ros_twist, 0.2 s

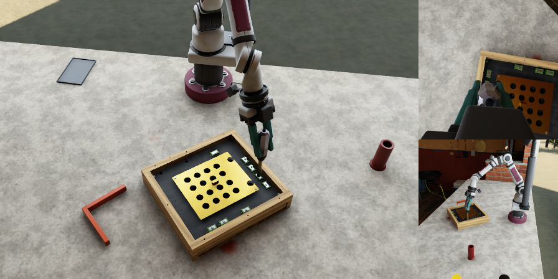R 418 206 170, 23 25 -94, 70 -71 -2, 29. Camera 1135 170 966, -67 -10 -73, -15 99 0

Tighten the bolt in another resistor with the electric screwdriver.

twist: {linear: {x: 0.000, y: 0.000, z: 0.000}, angular: {x: 0.00, y: 0.00, z: 0.00}}
gripper: {position: 0.000}
